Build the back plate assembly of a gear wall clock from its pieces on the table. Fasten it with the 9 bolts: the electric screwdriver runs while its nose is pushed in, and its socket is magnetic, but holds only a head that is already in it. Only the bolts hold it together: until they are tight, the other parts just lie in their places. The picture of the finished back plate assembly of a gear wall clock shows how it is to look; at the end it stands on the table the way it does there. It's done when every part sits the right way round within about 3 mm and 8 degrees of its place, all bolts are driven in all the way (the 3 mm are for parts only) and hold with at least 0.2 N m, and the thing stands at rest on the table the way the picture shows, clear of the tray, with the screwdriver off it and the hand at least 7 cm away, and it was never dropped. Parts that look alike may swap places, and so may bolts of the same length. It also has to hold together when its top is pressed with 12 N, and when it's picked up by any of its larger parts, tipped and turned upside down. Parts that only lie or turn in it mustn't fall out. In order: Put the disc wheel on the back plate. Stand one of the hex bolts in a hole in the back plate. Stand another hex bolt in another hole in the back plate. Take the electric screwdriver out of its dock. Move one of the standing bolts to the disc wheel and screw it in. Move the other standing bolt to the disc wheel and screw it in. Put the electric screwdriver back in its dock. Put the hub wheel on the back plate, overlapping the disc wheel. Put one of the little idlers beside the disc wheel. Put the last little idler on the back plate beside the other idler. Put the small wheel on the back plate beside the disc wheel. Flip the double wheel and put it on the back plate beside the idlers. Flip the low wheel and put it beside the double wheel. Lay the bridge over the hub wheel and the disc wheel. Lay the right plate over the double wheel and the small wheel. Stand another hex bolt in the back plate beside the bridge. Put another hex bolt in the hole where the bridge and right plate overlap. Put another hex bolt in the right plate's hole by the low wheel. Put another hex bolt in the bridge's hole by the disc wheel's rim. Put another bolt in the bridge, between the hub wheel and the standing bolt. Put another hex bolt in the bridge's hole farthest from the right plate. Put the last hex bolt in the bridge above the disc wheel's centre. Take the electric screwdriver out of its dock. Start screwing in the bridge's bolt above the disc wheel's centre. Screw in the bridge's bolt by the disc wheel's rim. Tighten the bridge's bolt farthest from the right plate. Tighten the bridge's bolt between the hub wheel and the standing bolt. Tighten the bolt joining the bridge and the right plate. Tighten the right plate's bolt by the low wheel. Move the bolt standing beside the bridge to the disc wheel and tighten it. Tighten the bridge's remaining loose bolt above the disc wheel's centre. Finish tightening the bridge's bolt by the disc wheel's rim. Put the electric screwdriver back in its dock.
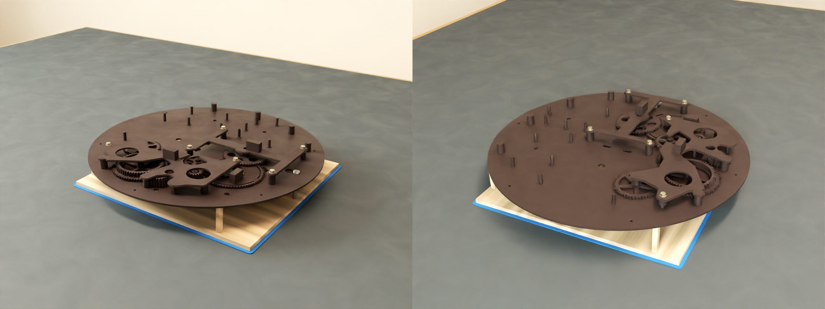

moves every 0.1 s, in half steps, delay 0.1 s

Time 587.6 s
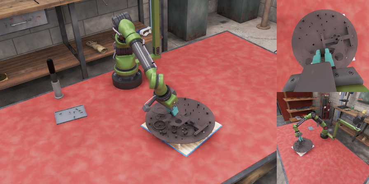C537 R524708485530591530569501427017e476624529

R490528488
R498514497
hold
R500500500
hold
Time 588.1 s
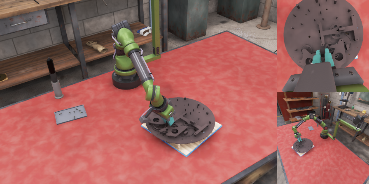C537 R522714482529591530570501429017e475626527

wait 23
R499500498
hold
hold
hold
hold
hold
hold
hold
R502502499
hold
R502500499
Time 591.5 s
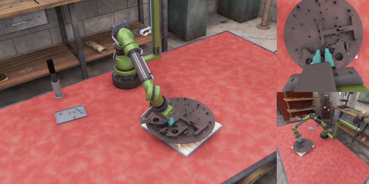C537 R522714481529591530570501429017e476626527

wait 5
R500502500
R500506500
hold
hold
hold
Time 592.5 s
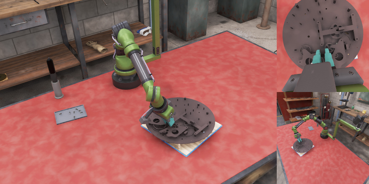C537 R522714481529591530570501429017e476627527

hold
hold
hold
hold
hold
hold
hold
hold
hold
hold
hold
hold
hold
hold
hold
hold
hold
hold
hold
R500502500500500500515
R500502500500500500507
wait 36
R500500500
R500498500500500500476
hold
hold
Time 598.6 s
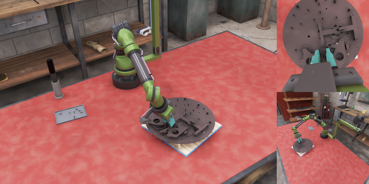C537 R522714481529591530570501429024e476627527

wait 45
R500500500500500500515
R500500500500500500507
hold
hold
hold
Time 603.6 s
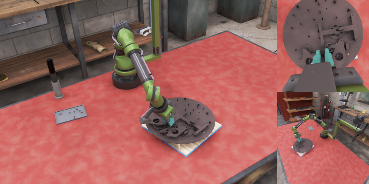C537 R522714481529591530570501429020e476627527

hold
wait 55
R500496500
R498488501
R493476500498500504500
R485460502493502507500
